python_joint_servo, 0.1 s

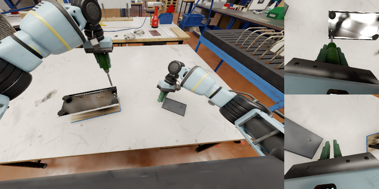R joints 90 27 -61 70 89 -98 22, 544 -149 68, -32 34 -88, -22 88 42, 12. L joints 122 17 -75 59 85 -106 42, 631 147 272, 0 0 -100, 0 100 0, 31. Torso joints 397. Base. Camera 195 -6 537, 65 -5 -76, -8 -100 0
right.servo_j([1.570, 0.465, -1.065, 1.226, 1.561, -1.715, 0.388])
right.gripper.move(0.012)
left.servo_j([2.126, 0.302, -1.317, 1.037, 1.491, -1.845, 0.738])
left.gripper.move(0.031)
torso.move(0.397)
base.move(0.000, 0.000, 0.000)

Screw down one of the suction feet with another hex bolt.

right.servo_j([1.584, 0.508, -1.109, 1.330, 1.468, -1.717, 0.267])
left.servo_j([2.127, 0.302, -1.317, 1.037, 1.491, -1.846, 0.738])
left.gripper.move(0.001)
